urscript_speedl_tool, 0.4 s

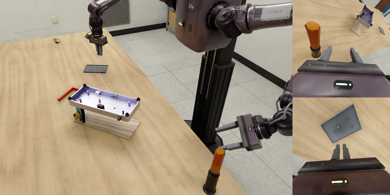R -308 689 1401, -1 100 -2, -90 0 44, 9. L 264 605 561, -80 56 20, 2 -32 95, 60. Base. Camera 782, 0 60 80, 100 0 0

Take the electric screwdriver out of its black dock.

speedl(in_tool([-0.016, 0.010, 0.008, 0.00, -0.04, -0.02]), a=5) # right
rq_move(233) # right
speedl(in_tool([-0.047, -0.185, -0.054, 0.31, -0.14, 0.58]), a=5) # left
rq_move(121) # left
set_base([0.000, 0.000, 0.000])
